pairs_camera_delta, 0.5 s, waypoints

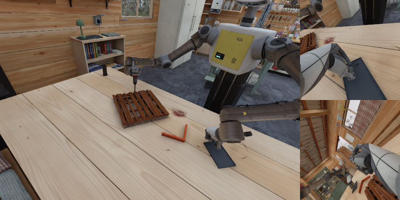R -37 -201 924, 89 15 -42, -45 23 -87, 0, tips 25 84 119, 26 83 97, 6 38 65, -12 33 62. L 348 237 734, 16 83 54, 18 51 -84, 0, tips 18 -39 122, 19 -63 123, 7 -47 75, -11 -44 67. Base. Camera 605, 9 -82 -57

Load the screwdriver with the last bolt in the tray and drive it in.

R: position x=-1 y=+3 z=+3 rotation rx=-0.3 ry=+0.6 rz=-1.0 grip=+1 thumb thumb_x=+3 thumb_y=+12 thumb_z=-10 index index_x=+0 index_y=-6 index_z=-2 middle middle_x=+0 middle_y=+2 middle_z=-4 ring ring_x=-1 ring_y=+3 ring_z=-4 | L: position x=-1 y=+0 z=+0 thumb thumb_x=+0 thumb_y=-3 thumb_z=+0 index index_x=+0 index_y=+3 index_z=+0 middle middle_x=+0 middle_y=+0 middle_z=-1 ring ring_x=+0 ring_y=+1 ring_z=+1 | base forward=+0 left=+0 turn_left=+0.0
